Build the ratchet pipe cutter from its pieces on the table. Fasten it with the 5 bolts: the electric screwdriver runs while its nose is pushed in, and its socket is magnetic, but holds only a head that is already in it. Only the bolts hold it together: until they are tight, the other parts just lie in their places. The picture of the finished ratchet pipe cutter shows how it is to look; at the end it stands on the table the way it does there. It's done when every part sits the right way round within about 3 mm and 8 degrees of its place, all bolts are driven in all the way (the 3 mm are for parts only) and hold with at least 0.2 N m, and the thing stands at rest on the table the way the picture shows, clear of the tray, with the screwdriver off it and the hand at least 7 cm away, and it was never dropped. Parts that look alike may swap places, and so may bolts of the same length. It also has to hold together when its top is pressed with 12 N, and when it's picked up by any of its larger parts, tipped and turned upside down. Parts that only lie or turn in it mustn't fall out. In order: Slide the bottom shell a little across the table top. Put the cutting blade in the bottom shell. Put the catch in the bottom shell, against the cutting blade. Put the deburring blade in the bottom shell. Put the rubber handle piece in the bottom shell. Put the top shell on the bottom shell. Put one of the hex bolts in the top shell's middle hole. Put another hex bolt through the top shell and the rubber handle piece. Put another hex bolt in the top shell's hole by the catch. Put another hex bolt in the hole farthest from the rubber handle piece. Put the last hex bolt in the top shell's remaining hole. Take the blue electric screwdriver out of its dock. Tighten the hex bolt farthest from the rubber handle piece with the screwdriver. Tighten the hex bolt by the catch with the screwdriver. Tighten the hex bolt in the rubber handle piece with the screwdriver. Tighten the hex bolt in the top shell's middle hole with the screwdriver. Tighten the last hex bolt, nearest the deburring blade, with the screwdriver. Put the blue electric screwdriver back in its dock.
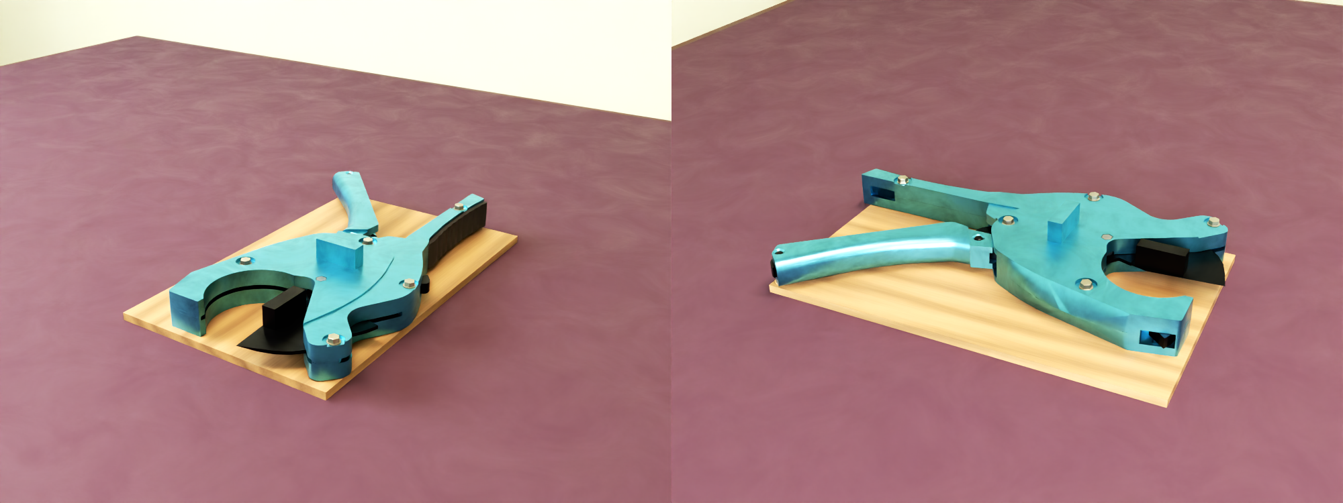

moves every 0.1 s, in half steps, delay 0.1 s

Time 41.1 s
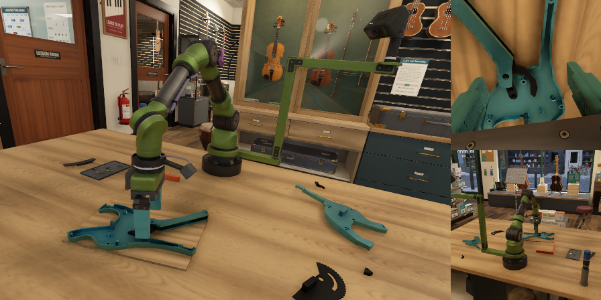C518 R465585363499600500504500400094e484487427

R500532500
R500524502e489510494
R500516502
R500510500
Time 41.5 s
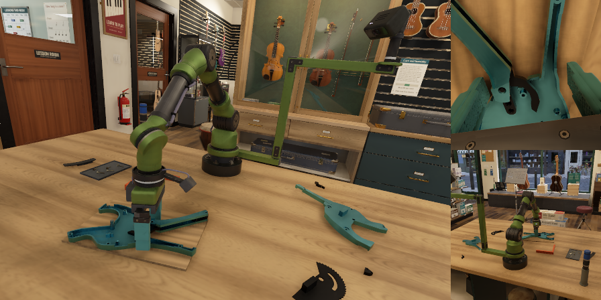C518 R465592363499600500504500400094e482490425

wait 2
R500500500500500500460
R500500500500500500460
R500500500500500500460
hold
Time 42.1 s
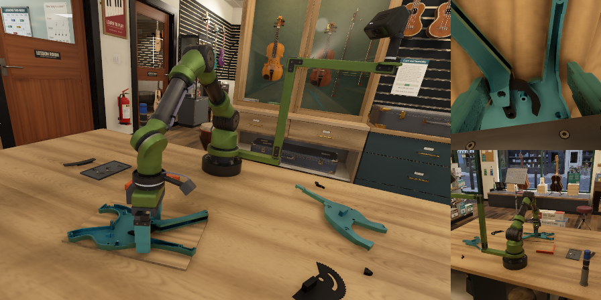C518 R465593363499600500504500400094e482491424

R500500500500500500460
R500500500500500500460
R500500498500500500490
R500500498500500500490
R500500500500500500490
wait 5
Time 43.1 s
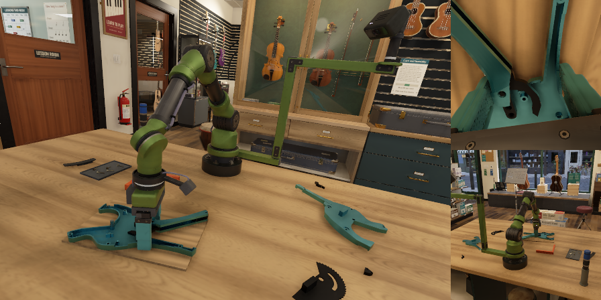C518 R465593363499600500504500400077e482491425

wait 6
R502500498500504500500
R506500499500506500500
R514500498500510498500
R523500498500514498500
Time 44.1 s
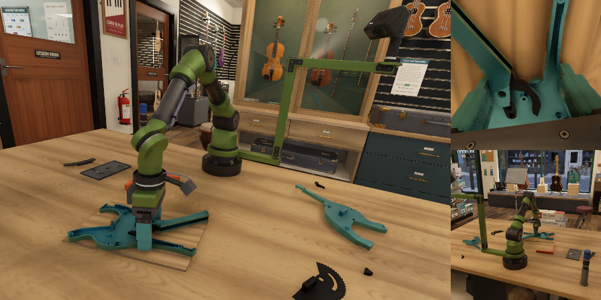C518 R466593363499600500502500400077e482490424

R527500498500518498500
R527500498500518500500
R525500498500516500500
R522500500500516500500
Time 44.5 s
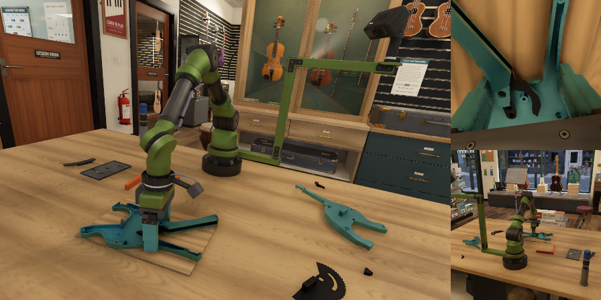C518 R471593363499600500492500400077e485490424

R516500499500512498500
R511500498500508498500
R506500499
R504500501500504500500
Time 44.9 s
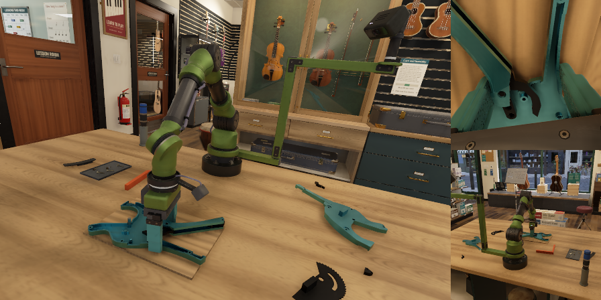C518 R474593362499600500486500401077e487489424

hold
hold
hold
hold
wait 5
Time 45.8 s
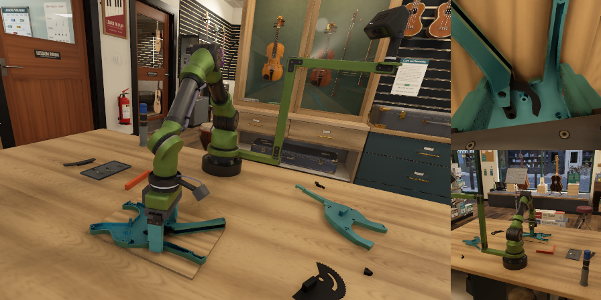C518 R474593362499600500485499401077e487489424

R500498500
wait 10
R500498500500500500515
hold
hold
hold
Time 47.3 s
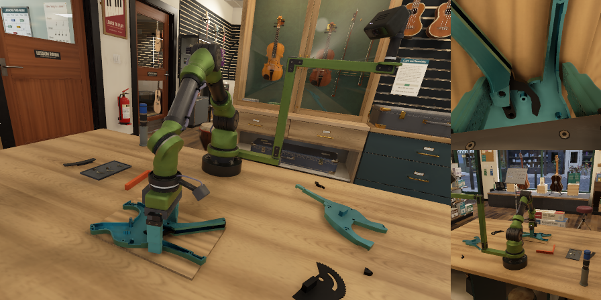C518 R474593362499600499484499401091e487489424

hold
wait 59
R500498500
R500492500
R500480500
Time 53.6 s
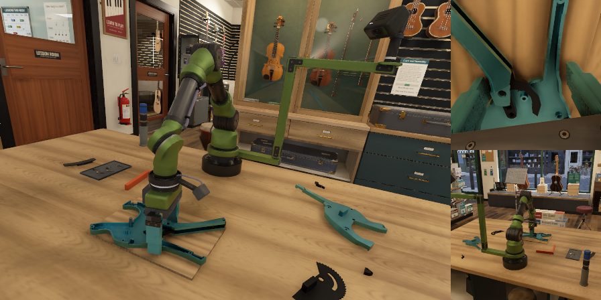C518 R474593362499600500484499401092e487489424

R502468498
R511458496502498500495
R524452492502492500500
R543452485500488500485
